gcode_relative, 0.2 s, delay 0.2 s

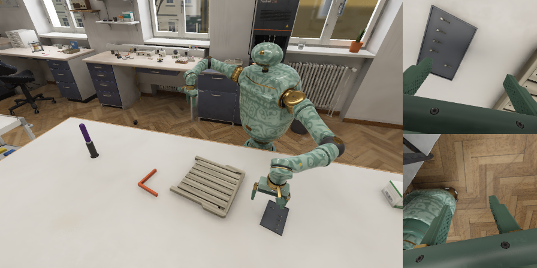R 412 -390 151, 0 1 -100, 17 -98 -1, 58. L 489 514 108, 0 -6 -100, 67 -74 5, 110. Base. Camera 977 821 823, -39 -71 -58, -88 47 0

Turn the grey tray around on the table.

T2 G91 G1 X-5.8 Y12.7 Z-1.1 A1.1 B-0.2 C-3.6 S110.0
